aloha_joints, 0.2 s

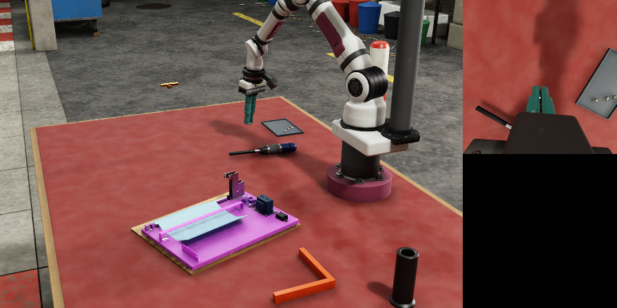R joints 72 40 97 -9 41 -15, 143 -439 832, 6 -12 -99, -93 -36 -1, 2. Camera 795 1218 1456, -31 -87 -38, -94 34 -2
[1.263, 0.703, 1.698, -0.150, 0.710, -0.269, 0.02]

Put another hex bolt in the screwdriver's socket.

[1.185, 0.660, 1.791, -0.058, 0.627, -0.505, 0.00]
